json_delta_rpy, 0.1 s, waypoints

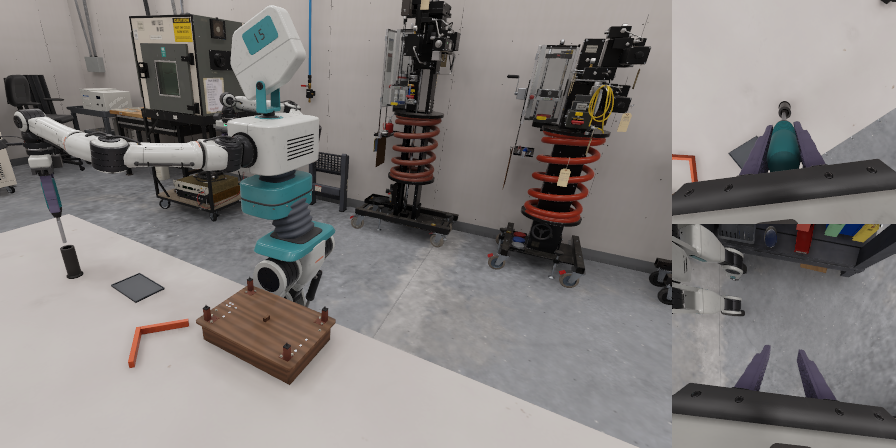R 457 -199 267, 1 0 -100, 100 -2 1, 50. L 482 552 251, 1 1 -100, 86 -50 0, 37. Base. Camera -778 1074 687, 42 -81 -40, -88 -48 4

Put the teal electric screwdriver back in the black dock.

{"right": {"position": {"x": 0.7, "y": 0.0, "z": 0.6}}, "left": {"position": {"x": -0.2, "y": -1.7, "z": -22.2}, "rotation": {"roll": -0.4, "pitch": 0.2, "yaw": -0.1}, "grip": 0.00}, "base": {"forward": 0.3, "left": 0.0, "turn_left": 0.0}}
